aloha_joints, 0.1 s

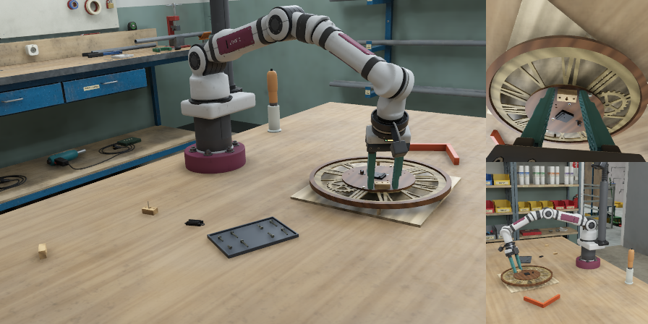R joints 6 68 50 -11 91 -163, 499 11 45, -20 29 -94, -82 -57 0, 39. Camera 939 -892 428, -65 69 -31, 74 67 -6
[0.109, 1.179, 0.880, -0.194, 1.588, -2.851, 0.49]

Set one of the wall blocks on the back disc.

[0.108, 1.181, 0.883, -0.192, 1.581, -2.848, 0.57]
